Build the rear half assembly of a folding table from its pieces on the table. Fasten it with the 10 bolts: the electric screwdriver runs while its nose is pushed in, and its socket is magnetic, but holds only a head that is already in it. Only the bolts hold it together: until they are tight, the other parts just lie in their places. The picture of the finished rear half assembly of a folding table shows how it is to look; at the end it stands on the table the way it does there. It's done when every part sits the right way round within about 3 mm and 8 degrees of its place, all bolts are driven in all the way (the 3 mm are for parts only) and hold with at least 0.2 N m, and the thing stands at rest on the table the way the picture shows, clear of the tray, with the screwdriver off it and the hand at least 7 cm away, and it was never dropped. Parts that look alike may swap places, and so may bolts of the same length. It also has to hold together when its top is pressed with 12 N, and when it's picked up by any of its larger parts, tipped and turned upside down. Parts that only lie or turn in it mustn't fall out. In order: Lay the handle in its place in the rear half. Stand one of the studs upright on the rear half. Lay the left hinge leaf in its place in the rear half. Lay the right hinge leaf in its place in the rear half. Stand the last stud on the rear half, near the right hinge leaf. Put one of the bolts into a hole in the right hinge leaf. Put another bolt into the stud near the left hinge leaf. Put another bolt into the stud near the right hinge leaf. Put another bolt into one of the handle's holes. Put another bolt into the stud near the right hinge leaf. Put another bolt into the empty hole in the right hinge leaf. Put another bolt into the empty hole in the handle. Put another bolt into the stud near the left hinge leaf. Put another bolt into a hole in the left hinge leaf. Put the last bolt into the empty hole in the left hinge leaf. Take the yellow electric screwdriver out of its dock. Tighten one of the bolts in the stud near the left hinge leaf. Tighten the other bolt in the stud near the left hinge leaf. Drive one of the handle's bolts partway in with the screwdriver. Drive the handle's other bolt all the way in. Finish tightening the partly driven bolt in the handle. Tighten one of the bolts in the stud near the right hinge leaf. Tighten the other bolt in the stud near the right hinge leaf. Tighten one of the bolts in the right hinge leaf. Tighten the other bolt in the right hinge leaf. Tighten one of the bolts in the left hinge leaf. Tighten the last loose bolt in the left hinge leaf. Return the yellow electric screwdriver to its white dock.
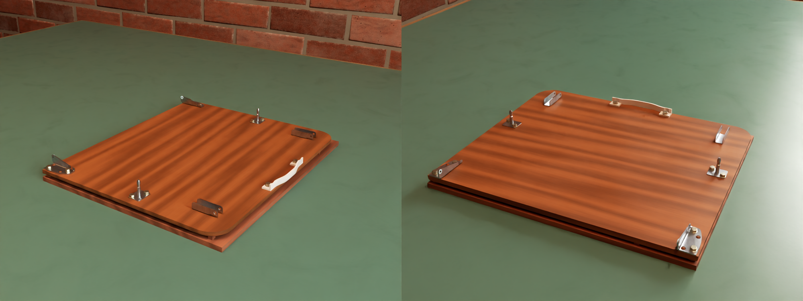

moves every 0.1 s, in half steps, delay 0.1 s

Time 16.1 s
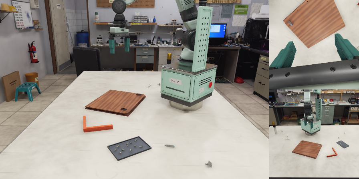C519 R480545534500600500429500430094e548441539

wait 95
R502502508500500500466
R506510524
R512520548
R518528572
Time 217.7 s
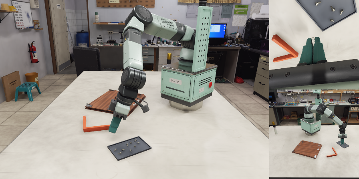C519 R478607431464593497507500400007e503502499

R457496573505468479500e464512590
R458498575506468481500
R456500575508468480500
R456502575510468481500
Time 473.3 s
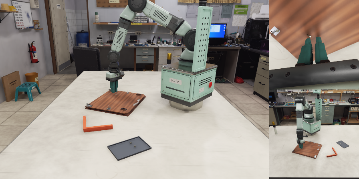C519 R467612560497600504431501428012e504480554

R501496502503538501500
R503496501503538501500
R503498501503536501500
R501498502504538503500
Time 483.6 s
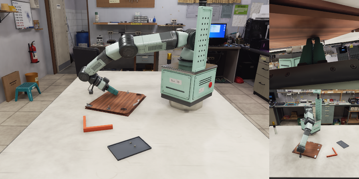C519 R472615561580558514482501598007e491536532

hold
hold
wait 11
R500498500
R502484499500500504500
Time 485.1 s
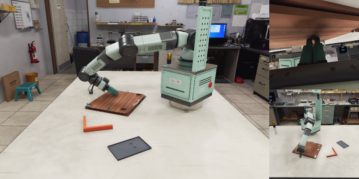C519 R472615561580558514482501598007e491536532

R502472499498500510500
R500472500495500521500
R501480502494500531500
R502482499494500535500
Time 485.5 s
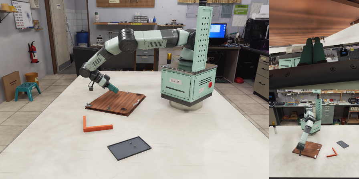C519 R473611561575565513482501598007e491526529

R503484501494500535500
R502482504492498536500
R503482505492496536500
R505488504494490535500
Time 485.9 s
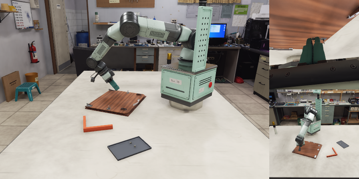C519 R473607561555583509481501598007e494505524

R509492509494484531500
R512496514492478527500
R514500518493474524500
R516502517492472523500
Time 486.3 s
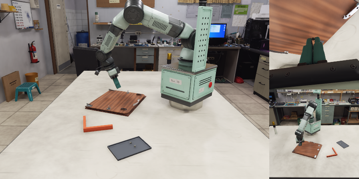C519 R475605563533594509470501595007e499490524

R517504516492472523500
R517504516491472521500
R517504516488472520500
R518504517485470519500
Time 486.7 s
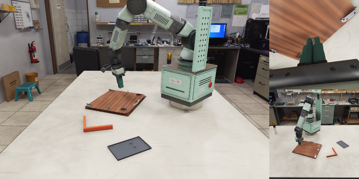C519 R479606567515599508451500587007e503480533

R517506516485472519500
R517506516484472517500
R518506513483470516500
R518506513483470516500
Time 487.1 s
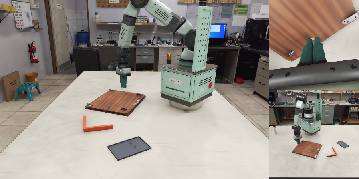C519 R483608570500600499433501574007e509473553

R518504513483472516500
R520504512482472514500
R520506512480470513500
R519508510481472510500
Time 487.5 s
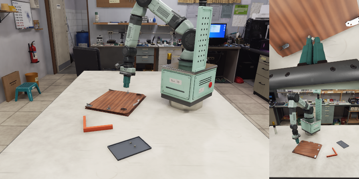C519 R487609573490598486418500557007e518473578

R520508512482474509500
R518506508484480508500
R514504506488484507500
R510502506490488503500
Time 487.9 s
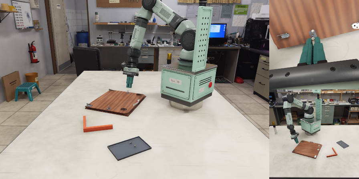C519 R491610575487595471409500541007e527478595

R506502503494492501500
hold
hold
hold
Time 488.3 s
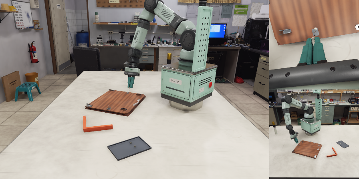C519 R493611576487593466406500535007e530480600

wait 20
R499506498
R494518494
R494524494
R497522495
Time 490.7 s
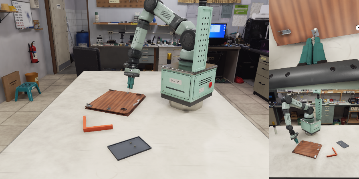C519 R492612575488593466406500535007e529482600

R497516499
R500510500
R500506500
R500504500
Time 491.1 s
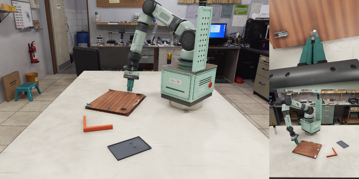C519 R492616575488593466406500535007e527485601

hold
R501502502
R500502500
R502502499
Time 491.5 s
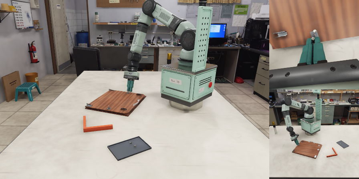C519 R492617575488593466406500535007e527486601

hold
hold
hold
hold
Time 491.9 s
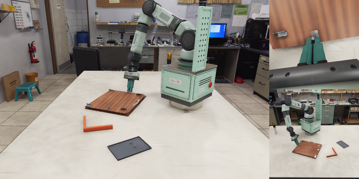C519 R492617575487593466406500535007e527486601

hold
Re494498492
hold
hold
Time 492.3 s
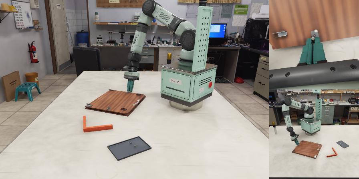C519 R492617575487593466406500535007e527486601

R500502500
hold
hold
R500502500
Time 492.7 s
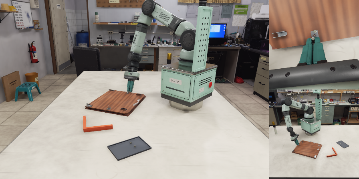C519 R492617575487593466406500535007e526486601

hold
hold
hold
hold
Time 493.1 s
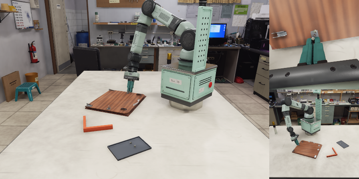C519 R492617575487593466406500535007e526486601

hold
hold
R500500500500500500504
hold
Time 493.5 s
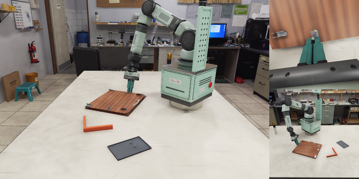C519 R492617575487593466406500535007e526486601

R500498500
R500486500
R501476502
R504472507
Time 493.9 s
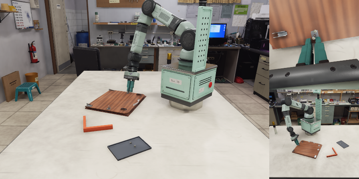C519 R492616575487593466406500535011e527485600

R506474511
R504478512
R502486508
hold
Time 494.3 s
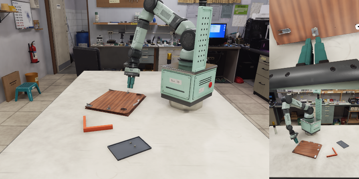C519 R493611576487593466406500535011e529480599

R501498502
hold
hold
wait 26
Re509504513
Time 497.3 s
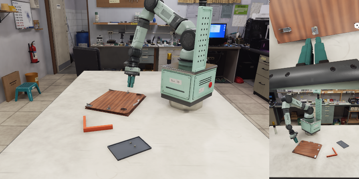C519 R493610577487593466406500535011e530479599

Re519510524
Re521512527
Re523512526
Re523512526
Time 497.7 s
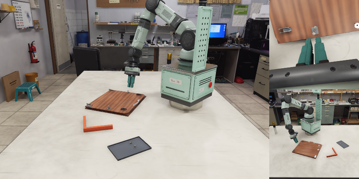C519 R493610577488593466406500535011e533481602

Re523514526
Re523516526
Re523518526
Re524520528
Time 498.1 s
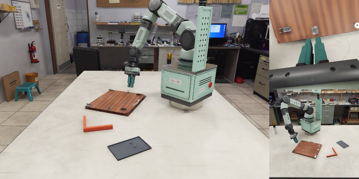C519 R493610577488593466406500535011e538483608

R500500500e527522529
Re529526530
Re533530532
Re537538535
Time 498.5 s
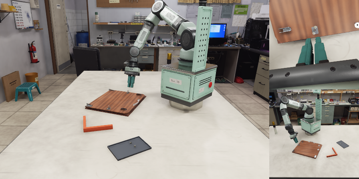C519 R493610577488593466406500535011e544488614

Re540544537
Re543552538
Re540550533
hold
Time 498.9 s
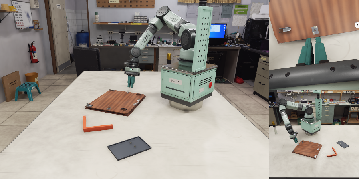C519 R493610577488593466406500535011e553498622

hold
hold
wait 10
R499498498500500500505
R498488492500498500500
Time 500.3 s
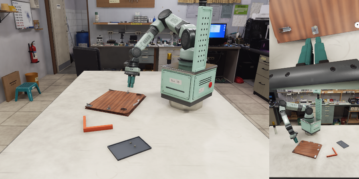C519 R493610577488593466406500535011e555501624

R496474480502496499500
R491470448504490498497e464468476
R485472417508486498500e435464460
R486478401508484498500
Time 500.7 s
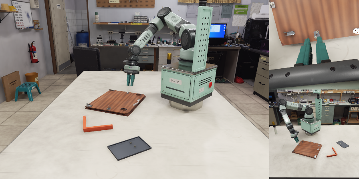C519 R492606572490594467405500531016e551496621

R486480394508482498500
R490484396508484498500
R493484393508482498500e421476429
R495488396508482498500
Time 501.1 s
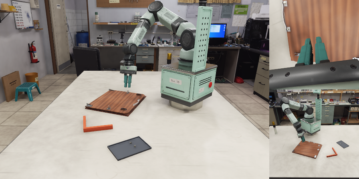C519 R489602552494596472402500521013e533488608

R495492394506482499500
R499496392506484499500
R501498395509484500500e436498414
R502498393509482500500
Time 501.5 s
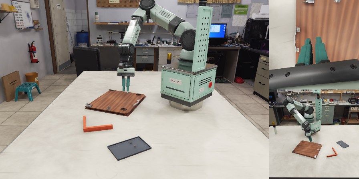C519 R488600527499597477400501506013e518485591

R502502397507484501500
R503506394507484501500
R503510396507484501500e455520406
R506512397507484501500
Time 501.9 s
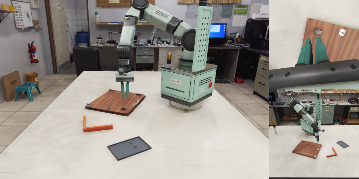C519 R488600504501599484400500494013e505486570

R508514392507484501500
R509518393507484501500e470532401
R509520398505486502500
R512520396506486503500
